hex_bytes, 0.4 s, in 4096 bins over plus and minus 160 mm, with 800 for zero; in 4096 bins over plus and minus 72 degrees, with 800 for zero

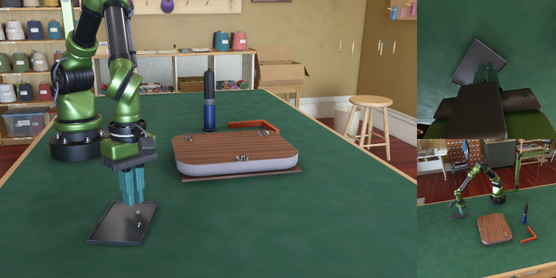R -153 340 669, 0 100 0, 74 0 68, 10. Camera 375, 0 32 95, 100 1 0

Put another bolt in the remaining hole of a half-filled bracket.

7E07E77187FF800774CE5
